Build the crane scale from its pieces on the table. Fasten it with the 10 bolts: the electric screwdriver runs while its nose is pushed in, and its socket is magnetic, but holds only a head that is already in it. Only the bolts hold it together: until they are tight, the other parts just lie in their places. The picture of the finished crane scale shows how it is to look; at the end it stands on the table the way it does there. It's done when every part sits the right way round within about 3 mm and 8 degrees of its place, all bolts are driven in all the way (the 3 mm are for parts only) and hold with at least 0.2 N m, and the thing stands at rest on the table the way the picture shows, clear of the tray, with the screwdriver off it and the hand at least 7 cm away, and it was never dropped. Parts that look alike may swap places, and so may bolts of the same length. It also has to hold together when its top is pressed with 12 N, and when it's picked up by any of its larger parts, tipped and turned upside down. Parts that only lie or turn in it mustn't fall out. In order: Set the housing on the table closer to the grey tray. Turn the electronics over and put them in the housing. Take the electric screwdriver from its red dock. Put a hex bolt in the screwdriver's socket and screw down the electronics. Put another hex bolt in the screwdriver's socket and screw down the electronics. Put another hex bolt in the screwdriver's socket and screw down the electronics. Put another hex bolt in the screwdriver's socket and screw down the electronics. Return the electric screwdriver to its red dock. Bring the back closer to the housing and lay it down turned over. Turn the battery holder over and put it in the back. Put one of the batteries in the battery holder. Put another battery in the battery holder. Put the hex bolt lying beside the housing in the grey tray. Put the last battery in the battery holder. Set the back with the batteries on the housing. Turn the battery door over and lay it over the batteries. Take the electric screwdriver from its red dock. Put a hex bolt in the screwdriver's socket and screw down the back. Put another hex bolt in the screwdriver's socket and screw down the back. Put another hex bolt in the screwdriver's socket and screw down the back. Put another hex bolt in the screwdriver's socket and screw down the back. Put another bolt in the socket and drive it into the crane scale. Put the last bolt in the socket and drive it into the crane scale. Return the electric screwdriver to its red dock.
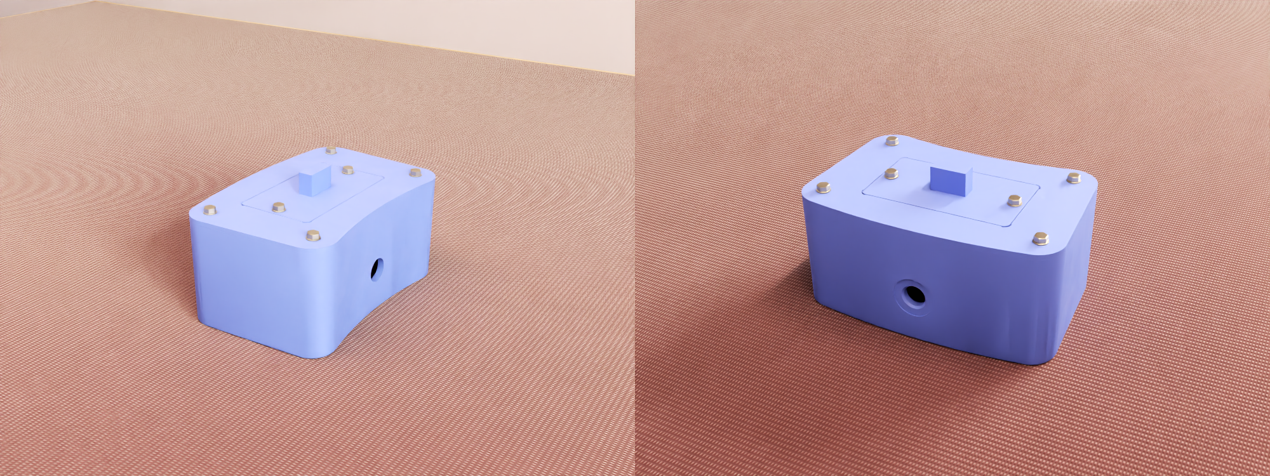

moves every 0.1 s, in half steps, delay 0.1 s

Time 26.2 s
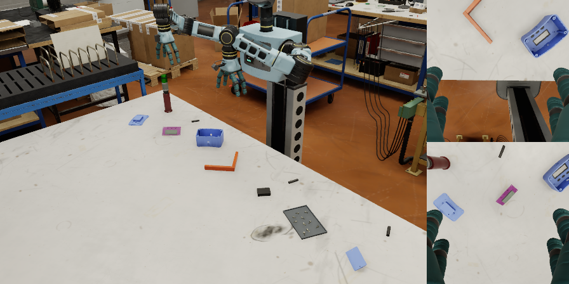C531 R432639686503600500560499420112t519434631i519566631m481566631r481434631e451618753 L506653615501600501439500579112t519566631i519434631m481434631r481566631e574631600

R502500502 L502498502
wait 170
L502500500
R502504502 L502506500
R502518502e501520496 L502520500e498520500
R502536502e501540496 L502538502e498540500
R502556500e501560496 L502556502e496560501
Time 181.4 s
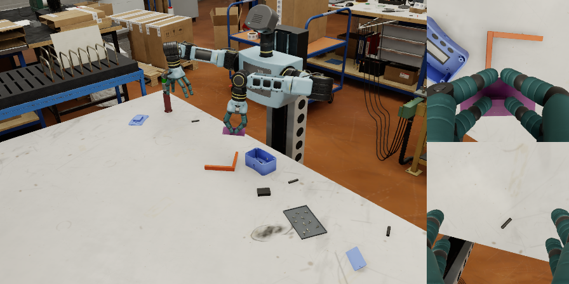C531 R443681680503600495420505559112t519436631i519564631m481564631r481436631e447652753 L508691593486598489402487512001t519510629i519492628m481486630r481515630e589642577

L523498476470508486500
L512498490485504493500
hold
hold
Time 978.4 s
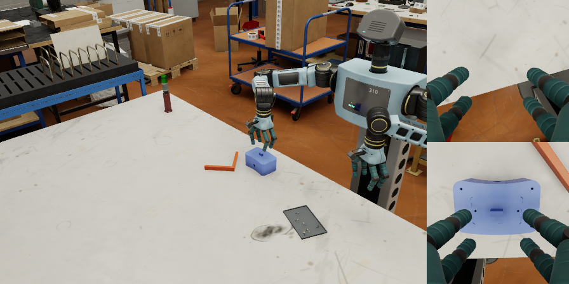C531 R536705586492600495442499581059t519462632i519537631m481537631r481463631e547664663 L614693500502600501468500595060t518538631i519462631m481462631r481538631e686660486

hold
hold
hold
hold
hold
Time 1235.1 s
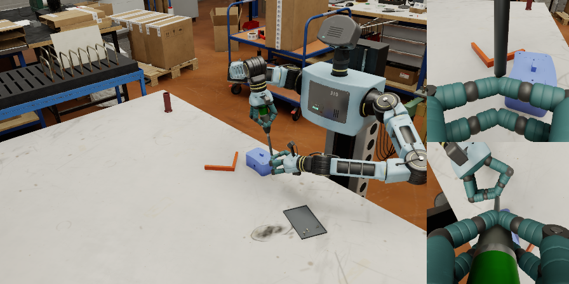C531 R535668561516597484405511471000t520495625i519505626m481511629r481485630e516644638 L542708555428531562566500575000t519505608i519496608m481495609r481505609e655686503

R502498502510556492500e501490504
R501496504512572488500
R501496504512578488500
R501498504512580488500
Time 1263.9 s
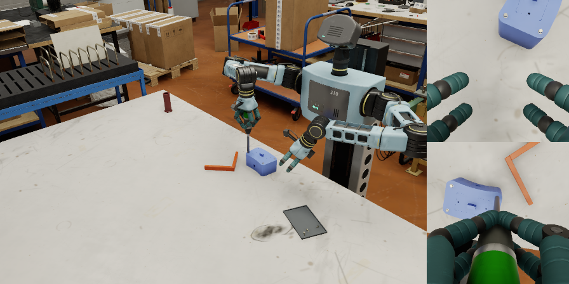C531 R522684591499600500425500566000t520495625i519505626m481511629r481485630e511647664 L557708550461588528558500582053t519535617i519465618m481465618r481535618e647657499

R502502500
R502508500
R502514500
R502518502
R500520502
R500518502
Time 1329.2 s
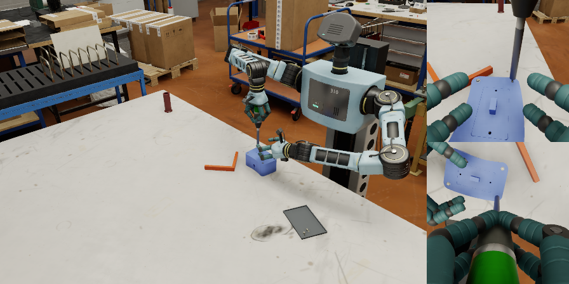C531 R533683600499600500425500566000t520495625i519506626m481510628r481485630e515636673 L538708583440531574577499563054t519535618i519465618m481465618r481535618e636680504

R501496504
R500498502
hold
hold
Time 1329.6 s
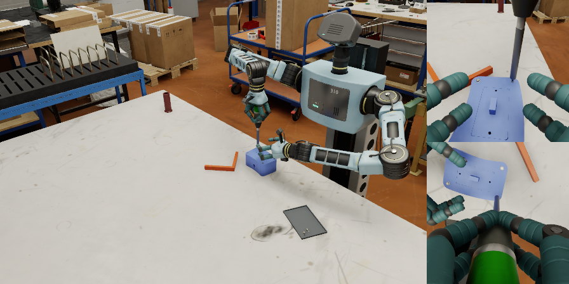C531 R533683600499600499425500566000t520495625i519506626m481510628r481485630e515636674 L538708583440531574577499563054t519535618i519465618m481465618r481535618e636680504

R500498498
hold
R503498496
R504498499
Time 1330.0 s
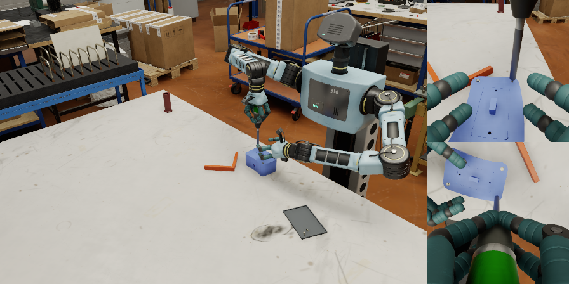C531 R533683600500600499425500566000t520495625i519506626m481510628r481485630e515636673 L538708583440531574577499563054t519535618i519465618m481465618r481535618e636680504

R506498501
R506500503
R505500505
R503500505
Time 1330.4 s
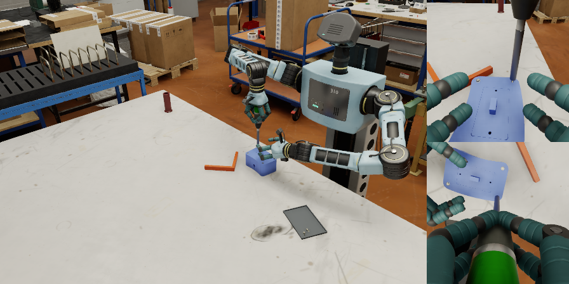C531 R533684600499600500425500566000t520495625i519506626m481510628r481485630e515636673 L537708583440531574577499563054t519535618i519465618m481465618r481535618e636680504

R501498504
R497498504
R498498502
R498500498
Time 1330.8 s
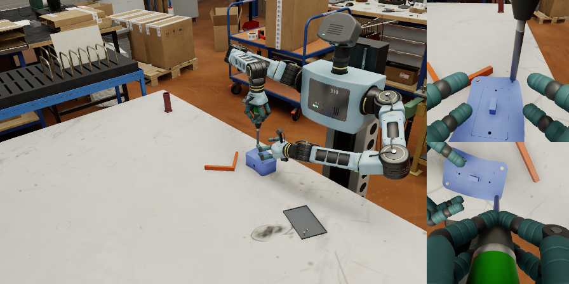C531 R533684600499600499425500566000t520495625i519505626m481510628r481485630e515637674 L538708583440531574577499563054t519535618i519465618m481465618r481535618e636680504

hold
R503500496
R505498497
hold
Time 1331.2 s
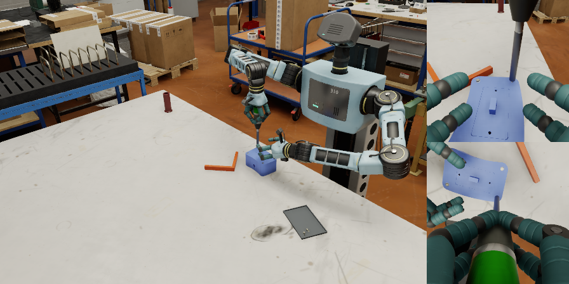C531 R533684600500600500425500566000t520495625i519506626m481510628r481485630e515637674 L538708583440531574577499563054t519535618i519465618m481465618r481535618e636680504

R504498501
R504500503
hold
hold
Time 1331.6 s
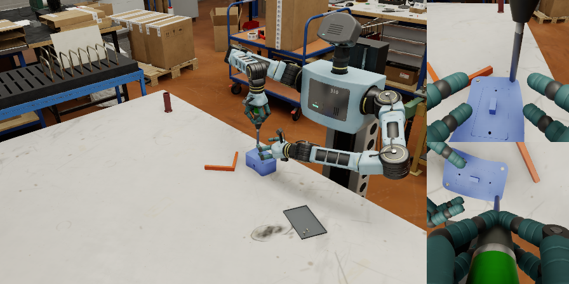C531 R533684600499600500425500566000t520495625i519506626m481510628r481485630e515637673 L538708583440531574577499563054t519535618i519465618m481465618r481535618e636680504

R502498502
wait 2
Re464622465
hold
L508498491496500497500
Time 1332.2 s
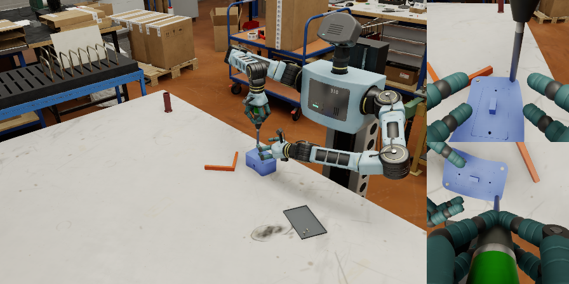C531 R533684600499600500424499565000t520495625i519506626m481510628r481485630e514639673 L538708583440531574577499563054t519535618i519465618m481465618r481535618e636680504

L517496477489500492500
L537494458479498482500
L555494439467496471500
L568498424459490461500
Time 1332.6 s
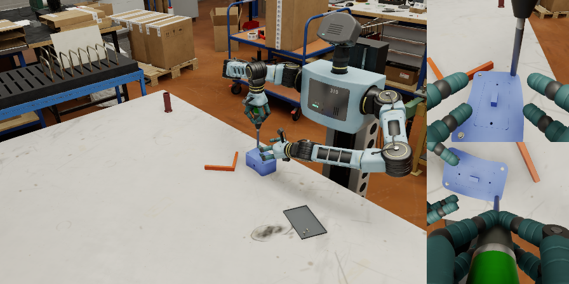C531 R533684600500600499425500566000t520495625i519506626m481510628r481485630e511652669 L540708580441537572577499563054t519535618i519465618m481465618r481535618e637675502

L572500414454480452500
L573498408451472448500
L571494408449468447500e534378513
L563492416454470452500
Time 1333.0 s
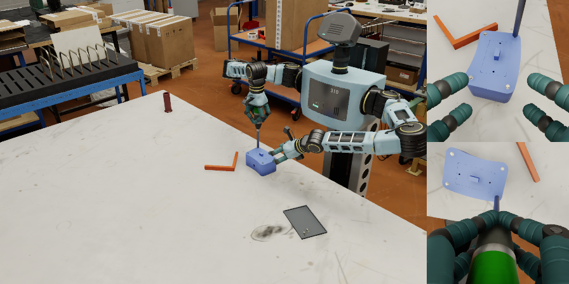C531 R533684600500600500425500566000t520495625i519506626m481510628r481485630e511652669 L551709567447564556571498570054t519535618i519465618m481465618r481535618e644654499

L554492431461474460500
L539494455471482470500
L523496474
hold
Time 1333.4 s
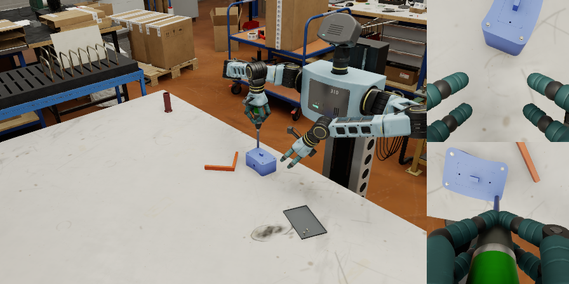C531 R533684600500600500425500566000t520495625i519506626m481510628r481485630e511652669 L559708556457583534561499579054t519535618i519465618m481465618r481535618e648641502

hold
hold
hold
hold
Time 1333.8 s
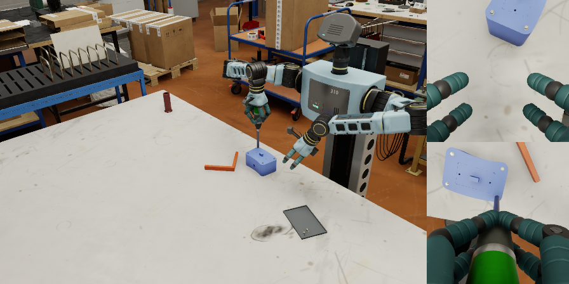C531 R533684600500600500425500566000t520495625i519506626m481510628r481485630e511652669 L561708553461587528558500581054t519535618i519465618m481465618r481535618e648640502

hold
R502504500
R502508500
R502514500
R500518500
R500518502
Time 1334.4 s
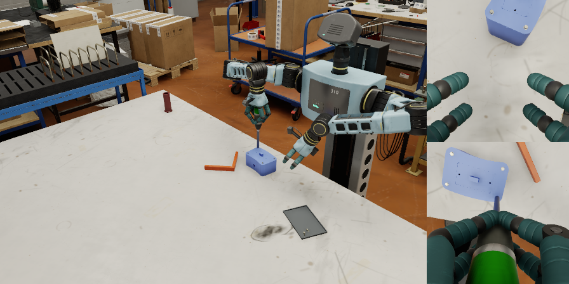C531 R533685600499600500425500566000t520496625i519506626m481510628r481485630e511653669 L561708553461587528558500581054t519535618i519465618m481465618r481535618e648640502

R500518502
R500520502m500468477
R500522500
hold
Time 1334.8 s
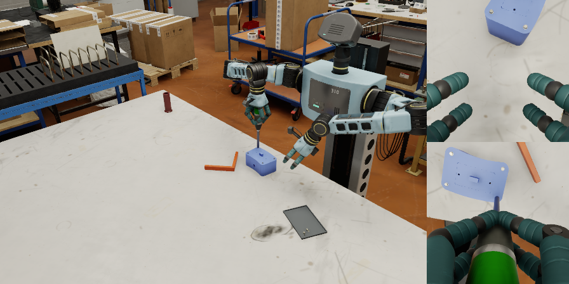C531 R533686600499600499425500566000t520496625i519505626m481510628r481485630e511653669 L561708553461587528558500581054t519535618i519465618m481465618r481535618e648640502

R500524500
hold
hold
R499524504498500500500
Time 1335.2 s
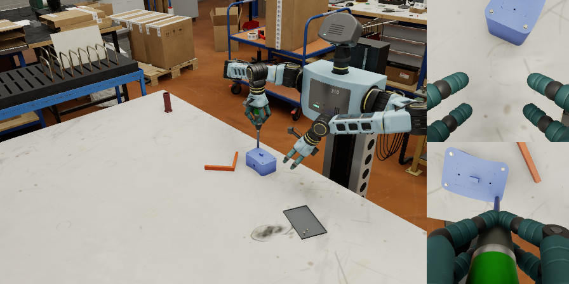C531 R533686600499600499425500566000t520496625i519505626m481510628r481485630e511653669 L561708553461587528558500581054t519535618i519465618m481465618r481535618e648640502

R500524508494500501500
R500524510492500500500
R502524513489500502500
R502524513489500502500
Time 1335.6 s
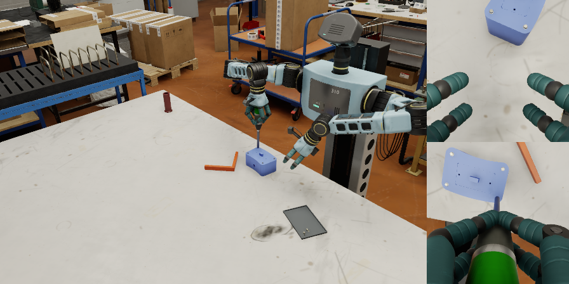C531 R534686601498600496425501566000t520496625i519505626m481510628r481485630e511654671 L561708553461587528558500581054t519535618i519465618m481465618r481535618e648640502

R502524513489500502500
R500524510489500502500
R500524510489500502500
R500526510489500502500
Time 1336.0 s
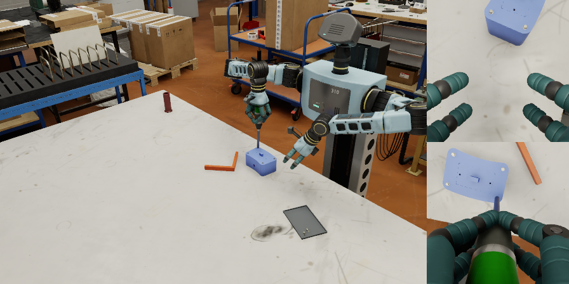C531 R534686603497600491425504566000t520496625i519505626m481510628r481485630e512654676 L561708553461587528558500581054t519535618i519465618m481465618r481535618e648640502

R500524510489500502500
R499524506492500500500
R500524502
hold
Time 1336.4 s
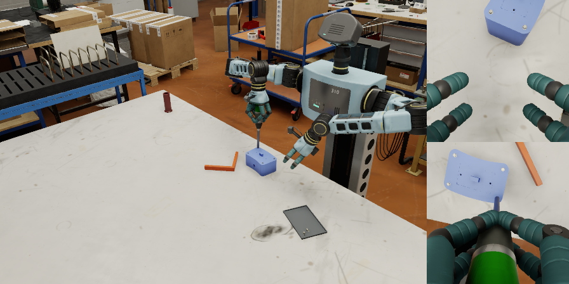C531 R534687605496599485424507565000t520496625i519505626m481510628r481485630e513655681 L561708554461587528558500581054t519535618i519465618m481465618r481535618e648640502

R498524498
hold
hold
R498526498
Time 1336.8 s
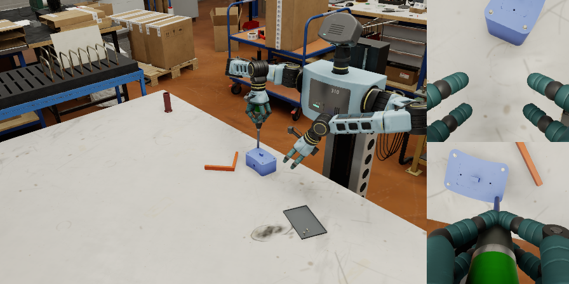C531 R534687605496599485424507565000t520496625i519505626m481510628r481485630e513655682 L561708554461587528558500581054t519535618i519465618m481465618r481535618e648640502

hold
R499524496
hold
hold
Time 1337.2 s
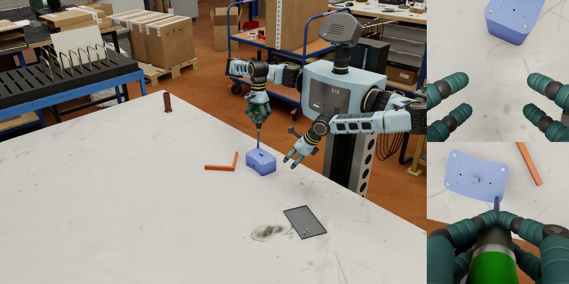C531 R534687605496599485424507565000t520496625i519505626m481510628r481485630e513655682 L561708554461587528558500581054t519535618i519465618m481465618r481535618e648640502

R498524498
R498526498
hold
hold
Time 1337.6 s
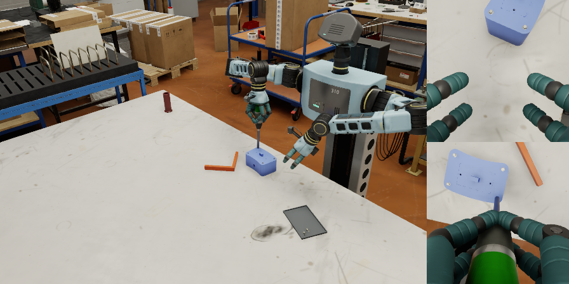C531 R534687605496599485424507565000t520496625i519505626m481510628r481485630e513655682 L561708554461587528558500581054t519535618i519465618m481465618r481535618e648640502

hold
hold
hold
hold
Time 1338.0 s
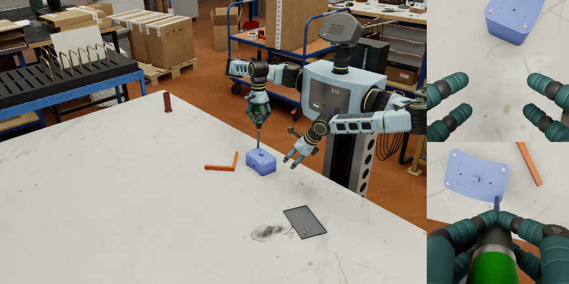C531 R534687605496599485424507564000t520495625i519505626m481510628r481485629e513655682 L561708554461587528558500581054t519535618i519465618m481465618r481535618e648640502

hold
hold
hold
hold
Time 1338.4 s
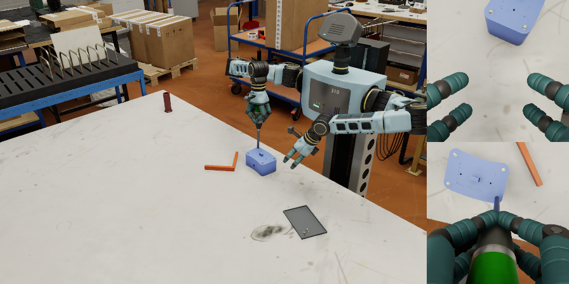C531 R534687605496599485424507564000t520495625i519505626m481510628r481485629e513655682 L561708554461587528558500581054t519535618i519465618m481465618r481535618e648640502

hold
Re492592470
hold
hold
hold
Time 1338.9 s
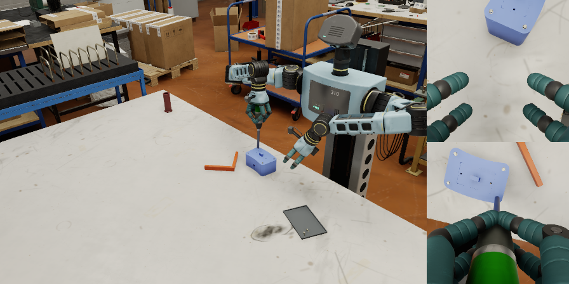C531 R534687605496599485423507564000t520495625i519505626m481510628r481485629e512663679 L561708553460587528558500581054t519535618i519465618m481465618r481535618e648641502

hold
R499524496
hold
hold
